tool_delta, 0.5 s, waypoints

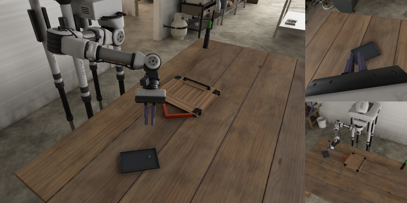R -9 519 563, -3 70 -71, -100 0 4, 11. Base. Camera 672, 0 60 80, 100 0 0

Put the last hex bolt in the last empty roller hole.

R418496585487536510500 B500500500
